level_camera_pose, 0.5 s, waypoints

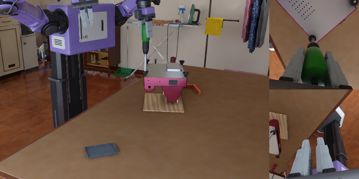R -179 137 1171, 6 95 29, -95 15 -27, 14. L 57 205 1374, 12 99 7, 55 -1 -83, 37. Base. Camera 587, 0 33 94, 100 -1 0
R455534543506595529405515473014 L514551594512599507555499417037 B500500500

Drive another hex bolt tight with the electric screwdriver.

R456534543 L514552594511599508555500417028
